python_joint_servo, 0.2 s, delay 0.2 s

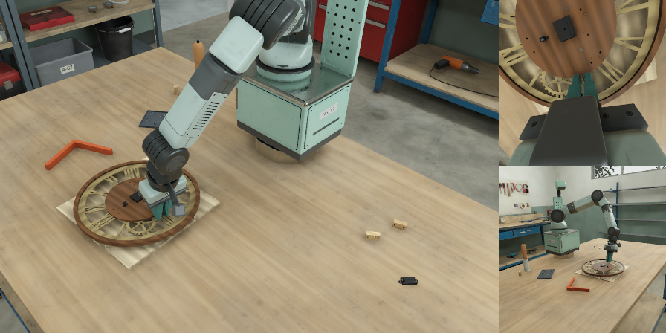R joints -35 64 -32 99 26 32 90, 472 9 44, -3 -29 -96, -99 10 0, 10. Camera 889 698 791, -57 -54 -62, -70 71 2
arm.servo_j([-0.617, 1.119, -0.561, 1.726, 0.461, 0.552, 1.566])
arm.gripper.move(0.010)

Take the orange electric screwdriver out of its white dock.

arm.servo_j([-0.605, 1.065, -0.577, 1.773, 0.444, 0.551, 1.536])
